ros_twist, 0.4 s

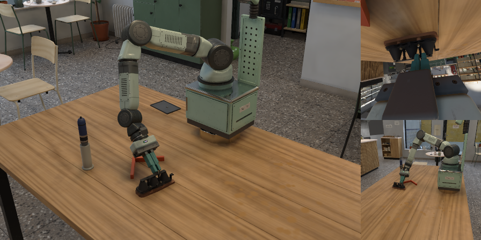R 471 69 65, 11 73 -67, -99 16 0, 6. Camera 1294 986 883, -65 -62 -45, -69 73 -1

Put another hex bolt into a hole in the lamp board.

twist: {linear: {x: 0.000, y: -0.003, z: 0.000}, angular: {x: -0.03, y: 0.00, z: 0.00}}
gripper: {position: 0.000}
